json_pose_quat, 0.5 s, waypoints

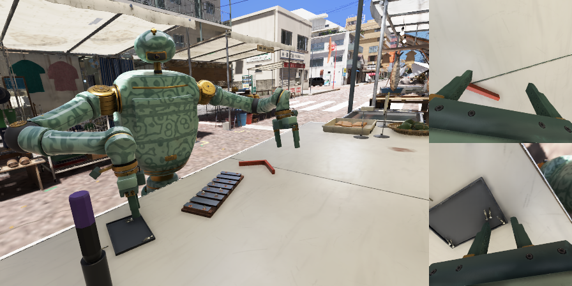R 478 -252 27, 2 7 -100, -96 27 0, 40. L 504 412 103, 21 0 -98, 96 -18 20, 105. Base. Camera 1112 -370 374, -81 53 -25, 56 83 -5
{"right": {"position": [0.478, -0.252, 0.027], "rotation": [0.026, -0.605, 0.796, 0.021], "gripper": 0.040}, "left": {"position": [0.504, 0.412, 0.103], "rotation": [0.067, 0.764, 0.637, 0.080], "gripper": 0.105}, "base": [0.000, 0.000, 0.000]}

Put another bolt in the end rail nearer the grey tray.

{"right": {"position": [0.478, -0.252, 0.019], "rotation": [0.027, -0.604, 0.796, 0.021]}, "left": {"rotation": [0.067, 0.767, 0.633, 0.081]}}
